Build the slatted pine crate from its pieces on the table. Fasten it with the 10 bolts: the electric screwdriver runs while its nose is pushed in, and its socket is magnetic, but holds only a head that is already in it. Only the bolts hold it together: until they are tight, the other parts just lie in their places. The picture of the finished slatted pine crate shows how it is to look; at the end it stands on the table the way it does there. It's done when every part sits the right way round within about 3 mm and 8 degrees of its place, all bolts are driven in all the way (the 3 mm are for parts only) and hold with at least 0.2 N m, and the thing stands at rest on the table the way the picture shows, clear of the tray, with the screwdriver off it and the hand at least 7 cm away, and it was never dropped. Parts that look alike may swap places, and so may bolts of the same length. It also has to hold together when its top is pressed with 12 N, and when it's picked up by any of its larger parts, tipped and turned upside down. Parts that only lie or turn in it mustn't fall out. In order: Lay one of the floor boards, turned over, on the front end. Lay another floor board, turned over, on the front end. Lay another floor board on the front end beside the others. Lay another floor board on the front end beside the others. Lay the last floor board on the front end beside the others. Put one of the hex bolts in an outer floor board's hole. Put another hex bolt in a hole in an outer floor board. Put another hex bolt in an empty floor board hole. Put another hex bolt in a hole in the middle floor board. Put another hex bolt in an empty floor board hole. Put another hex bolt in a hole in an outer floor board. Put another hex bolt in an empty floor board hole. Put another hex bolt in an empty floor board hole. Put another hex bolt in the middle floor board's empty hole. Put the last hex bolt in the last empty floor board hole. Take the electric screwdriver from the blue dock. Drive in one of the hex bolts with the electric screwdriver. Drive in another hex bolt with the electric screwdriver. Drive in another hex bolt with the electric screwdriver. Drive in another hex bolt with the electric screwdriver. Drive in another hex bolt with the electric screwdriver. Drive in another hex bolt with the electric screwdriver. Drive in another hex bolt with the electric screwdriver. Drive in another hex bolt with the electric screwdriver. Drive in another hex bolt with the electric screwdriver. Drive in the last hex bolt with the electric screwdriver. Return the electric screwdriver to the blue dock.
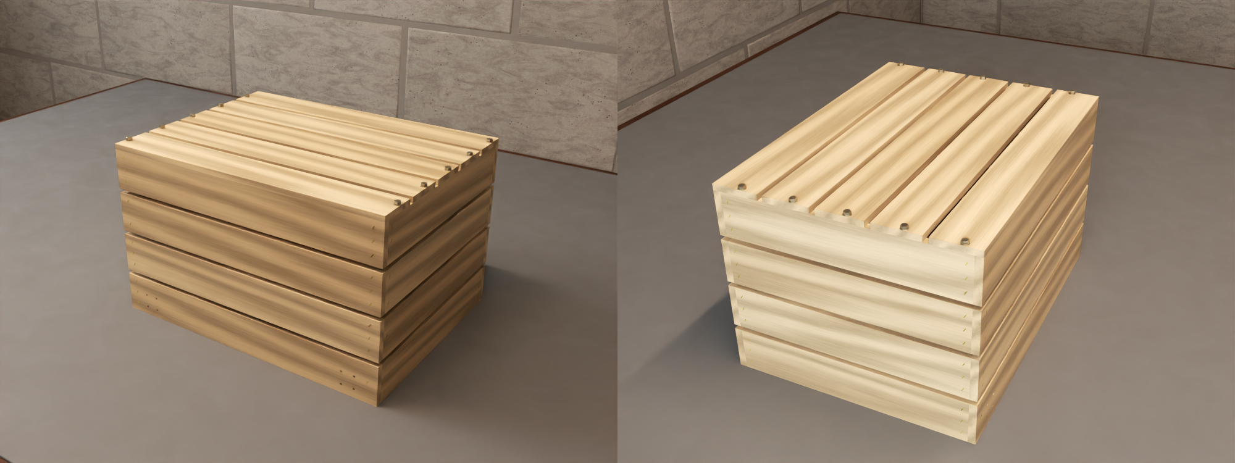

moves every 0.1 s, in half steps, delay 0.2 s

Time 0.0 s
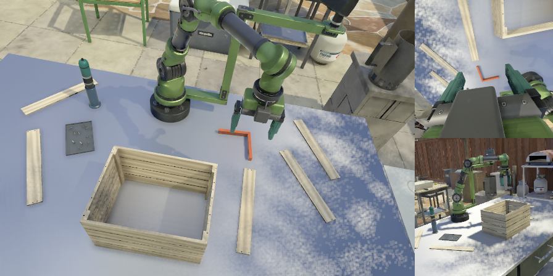C551 R546638369500600500401500514094e502586433

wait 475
R501502498
R502508494
R505518491
R508532484
R513544477500502500466
R518560468
R523572462500502500500
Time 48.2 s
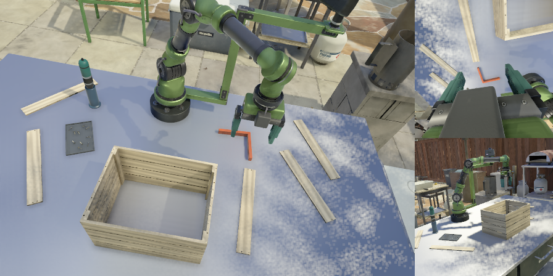C551 R547642367500600500401500514094e503587431

R524580458500502500500
R524582458
R524584458498502499500
R524584460499504497500
R520584465
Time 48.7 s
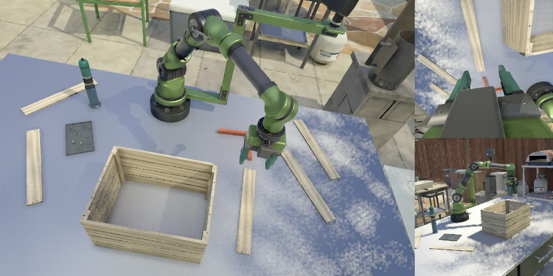C551 R553661357499600500401499516060e509594421

R515580471
R510566478
R507552486500502500500
R503536493
R501522498
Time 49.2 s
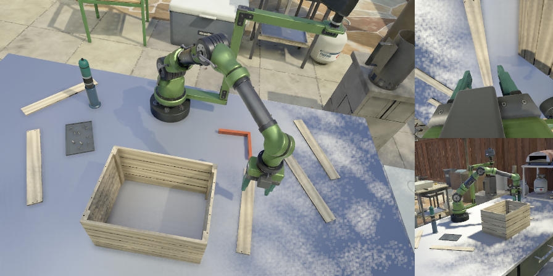C551 R557683348500600500402500518060e515604411

R500510500
R500504500
hold
hold
hold
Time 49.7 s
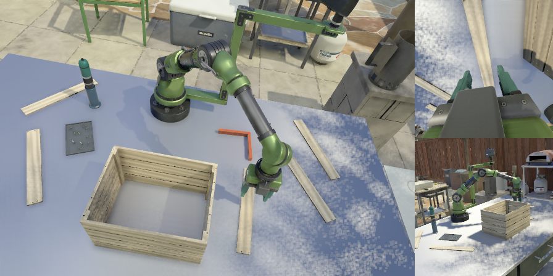C551 R558688347500600500402500518060e516607409

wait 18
R500502500
R500510500
R499524502
R499544502
R500560500
R498570499
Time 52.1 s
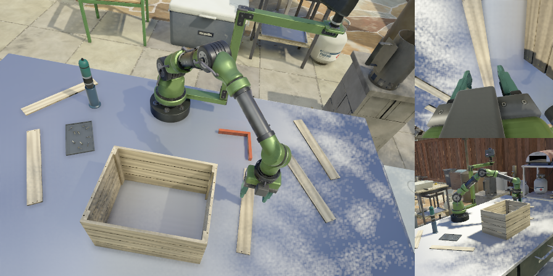C551 R558691348500600500402500518060e517607408

R499568502
R500556500
R502540501
R500522500
R500512500
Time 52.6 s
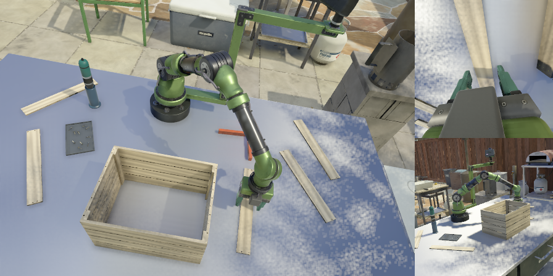C551 R558707348500600501402500518060e519613404

hold
hold
hold
hold
hold
hold
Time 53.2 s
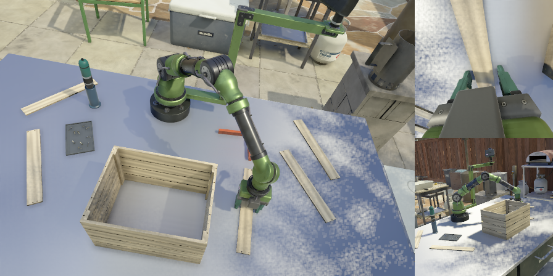C551 R558711348500600500402500518060e519615404

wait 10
R500500500500500500460
R500500500500500500460
R500500500500500500460
hold
R500500500500500500460
R500500500500500500490
R500500500500500500490
R500500500500500500490
hold
hold
hold
hold
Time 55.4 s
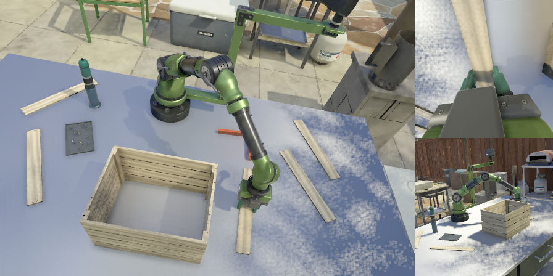C551 R558711348500600500402500518041e519615404

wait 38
R500496500
R502488501
R500474500500498500500
R496458499500492500500
R493440497500484500500
R491422496500476500500
R486410497500466500500
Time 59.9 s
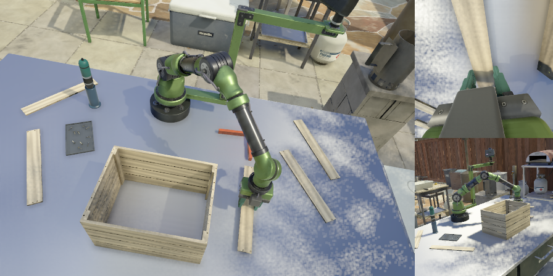C551 R557706348500600500401500516041e518612405

R480404497500456500500
R476400495500450500500
R474398495499446502500
R477398493499442502500
R475400493500442500500
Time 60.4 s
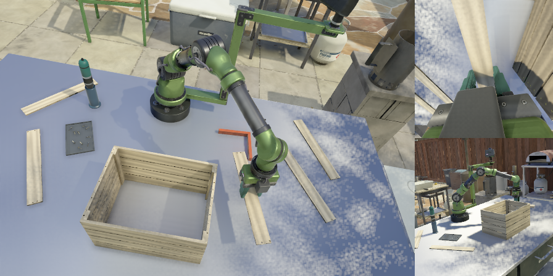C551 R553681347500600500402500482041e511603410

R470408495502442501500
R462420494500444500500
R451438494500442500500
R436454493500442500500
R421474494499442502500
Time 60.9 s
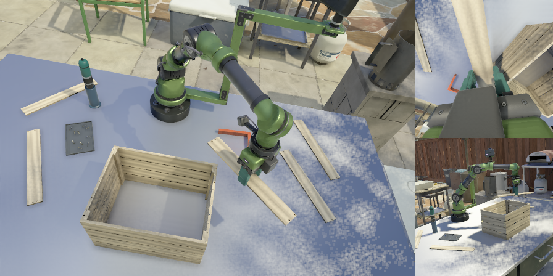C551 R545656345500600500425500434041e505598412

R410492494499442502500
R401504497502444501500
R397510502502444501500
R397512508500442500500
R398512515500442500500
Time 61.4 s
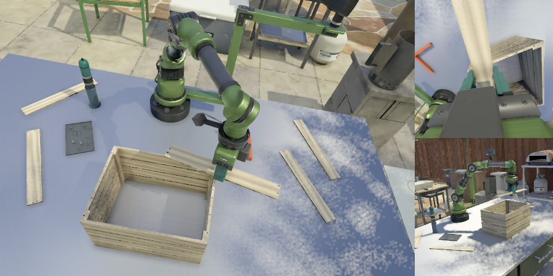C551 R523650344500600500469500405041e494593416

R399512520499442502500
R399514524499442502500
R407516527500446500500
R415518528500452500500
R429522525502458501500
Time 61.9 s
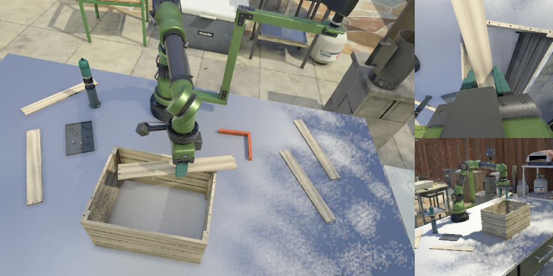C551 R496654348500600500522500402041e483587425

R447526521502468501500
R465528515499478502500
R479530509499488502500
R492526504500494500500
R497520501
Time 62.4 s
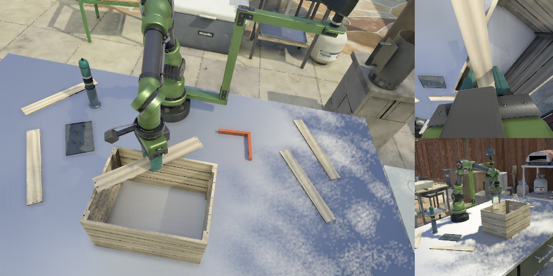C551 R479660354500600500554500416041e478585430

R500512500
R500506500
hold
hold
R500500500
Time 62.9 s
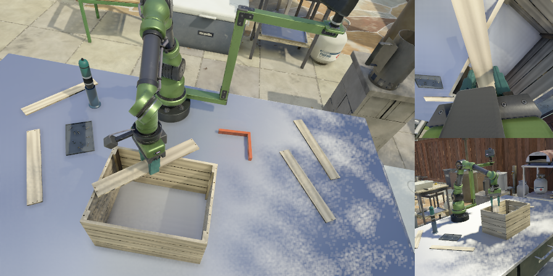C551 R478665355500600500556500417041e477585430

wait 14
R500500500500500500517
hold
hold
hold
hold
hold
hold
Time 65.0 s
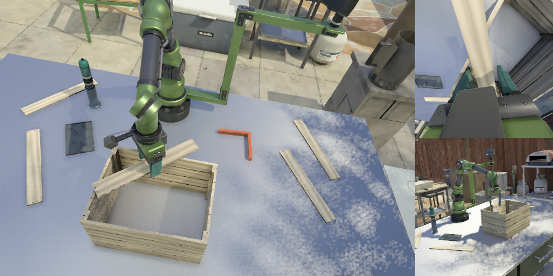C551 R478665355500600500556500417058e477586429

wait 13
R500494500
R502486501
R506478502498500506500
R513474505496500516500
R524474509495500526500
R535476515491500535506
R545482521485500546500
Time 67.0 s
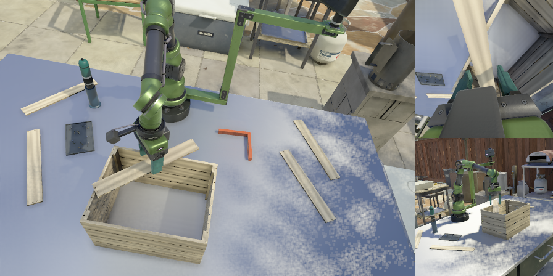C551 R479661355495600499556502417058e479585432

R552490526482500555500
R557494530478500560500
R558496532471498560500
R556498534468496558500
R553498535464496555500
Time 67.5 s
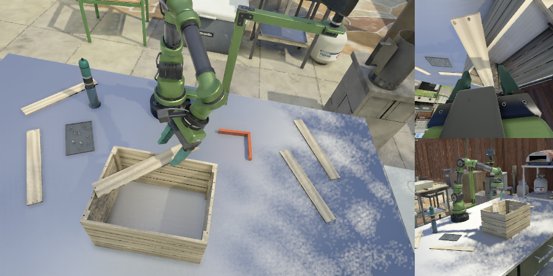C551 R491656361453587485552514416064e488582437

R552496537461494554500
R549494540459492553500
R547498541456490548500
R541504539458490544500
R529514530464492538500
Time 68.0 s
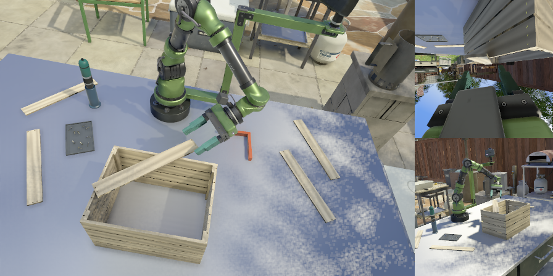C551 R506655371420543459550511414064e501586433

R520524520472492528500
R508530512480494518500
R500532506489496511500
R496528500
R496520499500500500500
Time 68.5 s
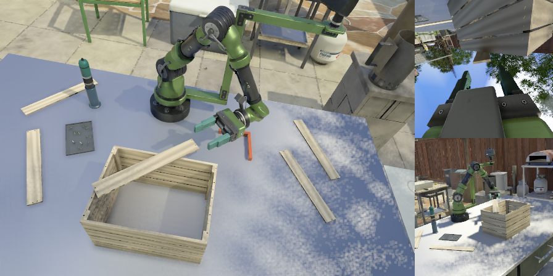C551 R513660379417503445555500417064e519595427

R499510497
hold
hold
hold
hold
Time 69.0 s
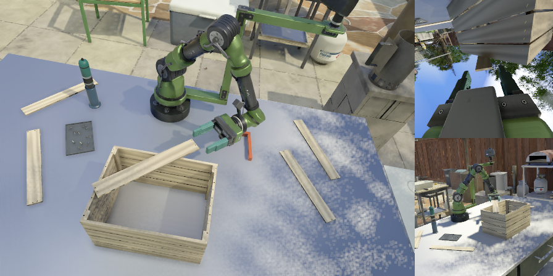C551 R513664379417500444556500417064e522598425

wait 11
R498500499
R494500498
R489500494
R483500487
R478500483
R475500482
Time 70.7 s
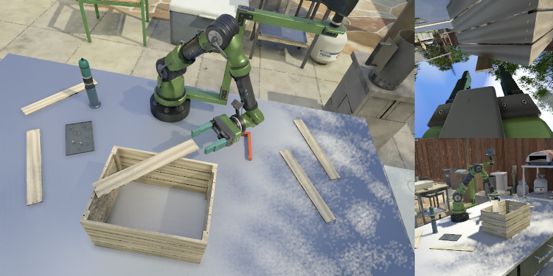C551 R511664378417500444556500417064e521598424

R476500485
R483500489
R489500494
hold
hold
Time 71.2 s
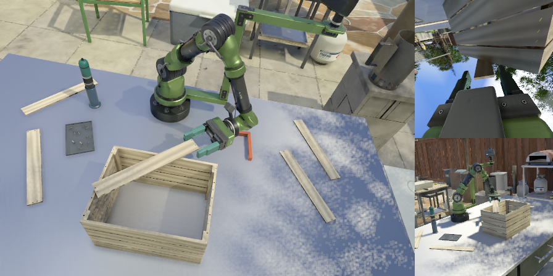C551 R506664374417500444556500417064e518597423

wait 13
R500500500500500500460
R500500500500500500460
R500500500500500500460
hold
hold
R500500500500500500460
R500500500500500500490
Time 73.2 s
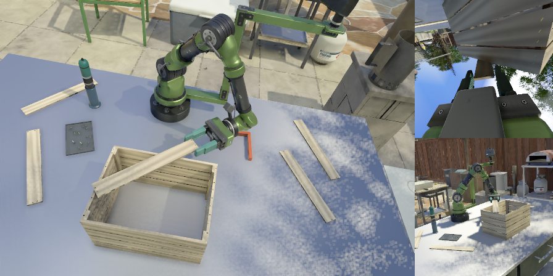C551 R505664374417500444556500417043e518597423

R500500500500500500490
R500500500500500500490
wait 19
R500496500
R500490500498500499500
R500482500494500498500
R500474500489500494500e486488508
R500472500476500485500
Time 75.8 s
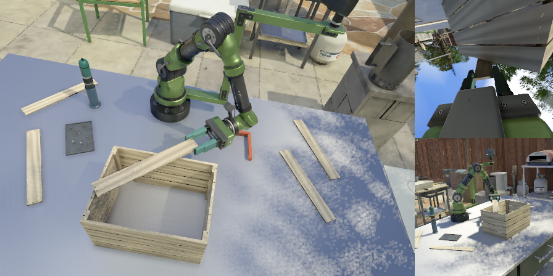C551 R505663374417500444556499417042e517596423

R500474500462500475500
R500482500446500467500
R500490500434500458500
R498496499426502451500
R498498499420500446500
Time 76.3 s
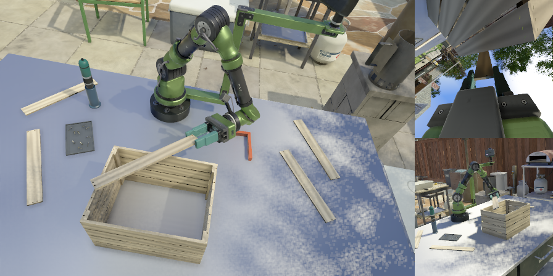C551 R505657374417500444551460424042e513593425

R500500500418500446500e485504484
R500500500418500446500
R500500500418500446500e492502493
R500498500416500445500
R500500500417500443500e501498503
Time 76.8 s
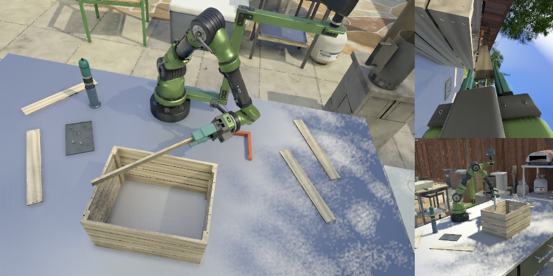C551 R505657374417500444515403478042e511594422

R500500500419500444500
R500500500418500446500e501500503
R500500500418500446500
R500500500418500446500e502500501
R500502500420500446500
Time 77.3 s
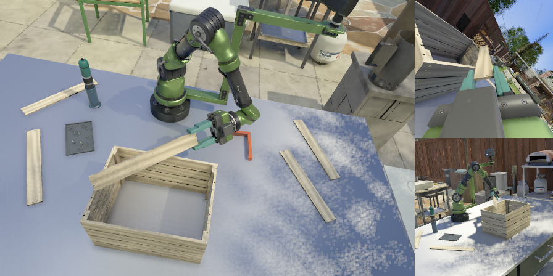C551 R505657374417500445466421551042e510594422

R500508500428500452500e505504498
R500516500440500460500
R500522500456500471500
R500526500469500480500e513514488
R500524500483500489500
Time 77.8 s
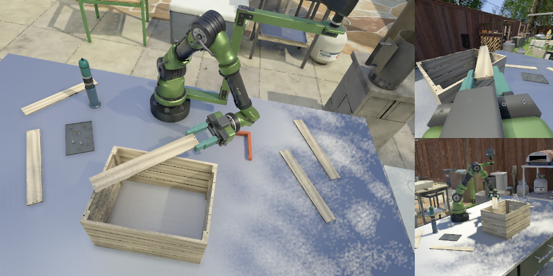C551 R505659374417500444445487582042e511595421

R500522500
R500516500498500499500
R500508500
hold
hold
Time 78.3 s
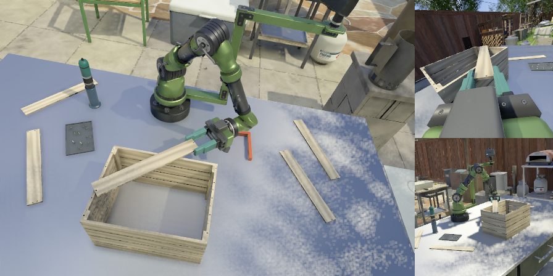C551 R505664374417499444444500583042e514598417

hold
hold
hold
hold
R500502500501500498520
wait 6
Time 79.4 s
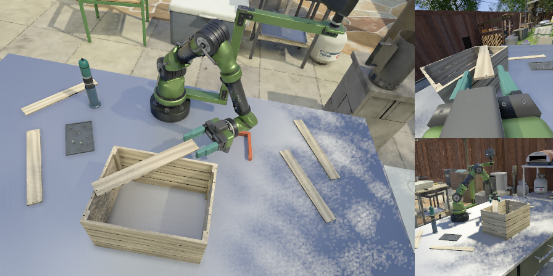C551 R505665374417500444444500583062e514598417

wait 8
R502500501
R507500505
R514498509
R520492514
R525484518
R526476516503502497500
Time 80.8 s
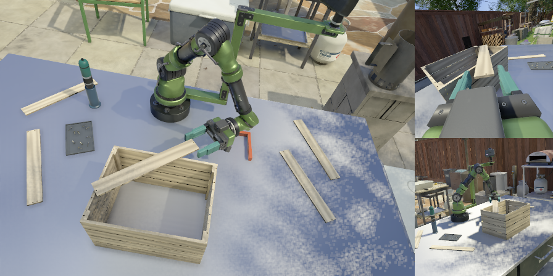C551 R507665375417500444444500583062e515598418

R520468510510504491500
R505464498519504484500
R490466486526506476500
R474476471534510466500
R461488462540512457500
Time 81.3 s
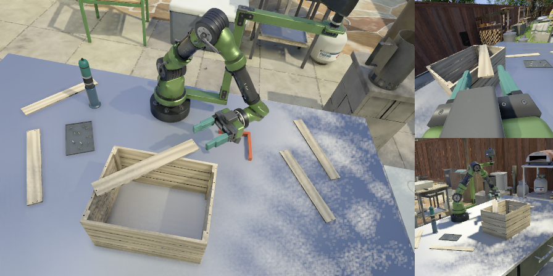C551 R512658377416510447446497584062e512593424

R451496460542510452500
R449498460540508449500
R448500461539506446500
R449500466536504445500
R446498467532504444500
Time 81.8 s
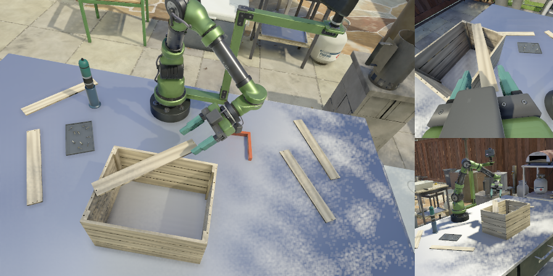C551 R501654368426558466451487586062e492584432

R444498466529502440500
R444498468524500441500
R448498472519500443500
R455498479516500451500
R463498484513500460500
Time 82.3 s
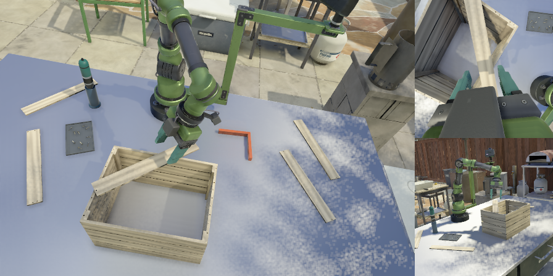C551 R486654359467594490446490584062e481583436

R474500490508500473500
R483500494502500484500
R493500497501500492500
hold
hold
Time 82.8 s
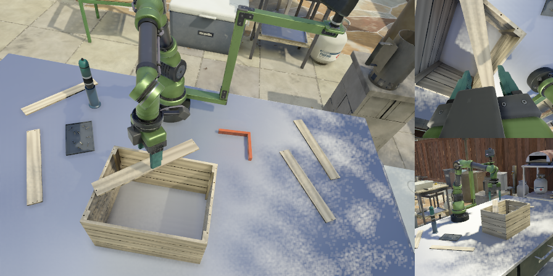C551 R478653355499600499444500583062e472585432

hold
hold
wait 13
R500508500
R500518500
R499532502
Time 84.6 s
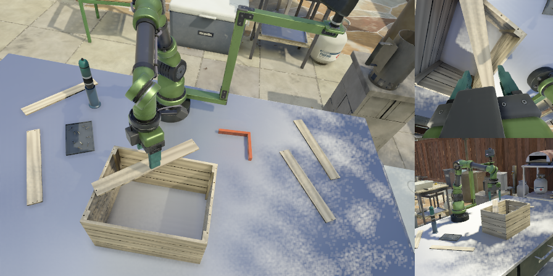C551 R477653355500600500445500583062e472585432

R502540501
R500540500
R500534500
R499522502e489504496
R500512500
